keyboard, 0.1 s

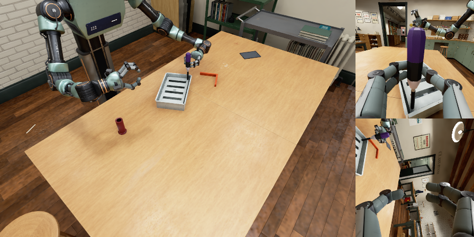R -170 513 766, 88 -4 48, 3 -99 -13, 40, tips 0 -29 129, 12 28 131, -12 28 131. L 65 716 1181, -54 5 -84, -84 0 54, 24, tips 0 21 145, 12 -21 146, -12 -21 146. Base. Camera 877, -1 72 69, 100 1 0

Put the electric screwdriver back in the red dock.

L> r2 x14
